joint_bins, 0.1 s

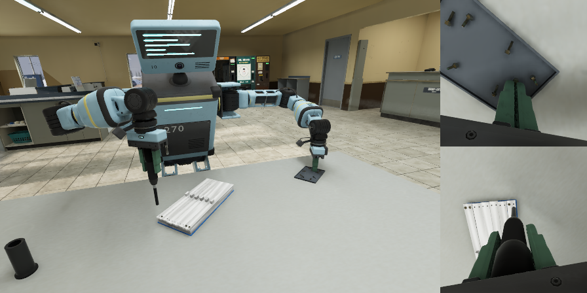R joints 122 33 -80 98 -88 101 101, 524 -147 203, 2 -1 -100, -58 -81 0, 34. L joints 118 95 -108 100 -93 70 -113, 364 583 15, 1 -1 -100, -88 48 -1, 2. Torso joints 366. Base. Camera 1173 -84 474, -92 23 -32, 25 97 -4

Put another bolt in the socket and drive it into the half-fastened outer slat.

128 128 128 128 128 128 128 1 129 129 130 130 128 131 129 1 128 128 128 128
